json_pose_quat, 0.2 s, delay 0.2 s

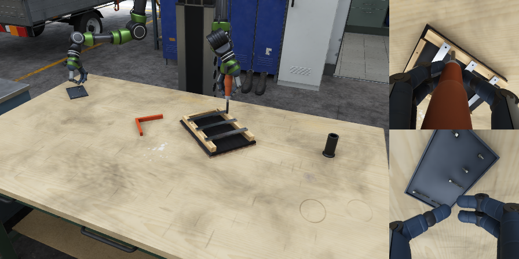R 516 -439 53, 2 14 -99, -100 -4 -3, 7, tips 0 -13 130, 12 12 131, -12 12 130. L 520 413 156, 3 0 -100, 22 98 0, 20, tips 0 17 144, 12 -21 146, -12 -19 146. Base. Camera 1759 776 764, -78 -33 -53, -39 92 0
{"right": {"position": [0.516, -0.439, 0.053], "rotation": [0.058, -0.720, 0.690, 0.042], "gripper": 0.007, "thumb": [0.000, -0.013, 0.130], "index": [0.012, 0.012, 0.131], "middle": [-0.012, 0.012, 0.130]}, "left": {"position": [0.520, 0.413, 0.156], "rotation": [0.013, 0.109, 0.994, -0.001], "gripper": 0.020, "thumb": [0.000, 0.017, 0.144], "index": [0.012, -0.021, 0.146], "middle": [-0.012, -0.019, 0.146]}, "base": [0.000, 0.000, 0.000]}

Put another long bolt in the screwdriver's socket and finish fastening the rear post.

{"right": {"position": [0.516, -0.438, 0.053], "thumb": [0.000, -0.012, 0.130]}, "left": {"position": [0.520, 0.412, 0.154], "gripper": 0.032, "thumb": [0.000, 0.025, 0.144], "index": [0.012, -0.028, 0.146], "middle": [-0.012, -0.026, 0.147]}}
